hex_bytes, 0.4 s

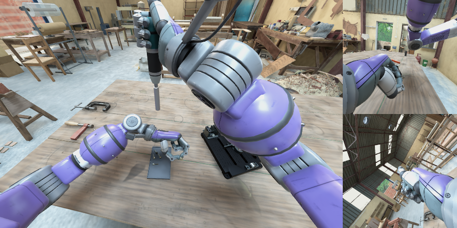R -99 11 282, -97 -16 18, 20 -10 97, 0, tips 54 100 78, 22 35 61, 5 32 59, -11 29 56. L 37 401 199, 47 63 -62, -88 35 -31, 0, tips 18 -40 106, 19 -54 107, 6 -45 63, -10 -43 56. Base. Head 10 42. Camera 515, 0 67 74, 100 0 0

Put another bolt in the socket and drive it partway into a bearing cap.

800800800800800800FFF8008008008008008008008008008008008008787666C7A56A3964CFEB800800800800800800800800800800800800800800800800800
